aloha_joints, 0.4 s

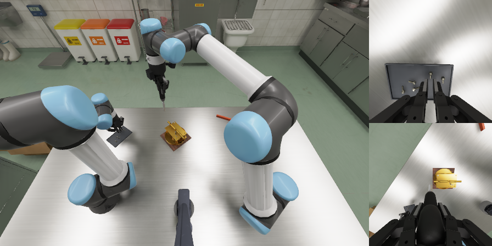R joints 39 27 53 80 90 90, 505 111 366, -1 0 -100, -78 -63 1, 35. L joints -21 5 135 140 90 -147, 469 435 45, -1 0 -100, 81 -58 -1, 10. Camera -86 -1 856, 60 -1 -80, -2 -100 0
[-0.368, 0.090, 2.356, 2.435, 1.573, -2.560, 0.11, 0.678, 0.479, 0.921, 1.390, 1.569, 1.568, 0.41]

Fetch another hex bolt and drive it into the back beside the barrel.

[-0.369, 0.133, 2.378, 2.503, 1.573, -2.560, 0.12, 0.678, 0.479, 0.918, 1.387, 1.569, 1.568, 0.29]
